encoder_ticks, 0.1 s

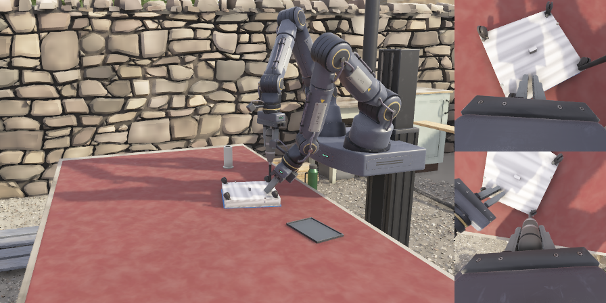R joints -41 40 -9 109 -16 43 31, 375 0 177, 1 0 -100, 27 -96 0, 36. L joints 11 52 3 127 -21 -25 143, 428 113 44, 43 -42 -80, -69 -72 0, 9. Torso joints 545. Base. Camera 980 1454 531, -28 -93 -24, -96 29 -2
1583,2505,1947,3291,1861,2537,2401,36,2178,2643,2078,3490,1805,1761,3674,9,545,0,0,2048

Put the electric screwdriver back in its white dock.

1577,2487,1948,3288,1862,2556,2401,0,2176,2645,2076,3488,1807,1762,3673,10,545,0,0,2048
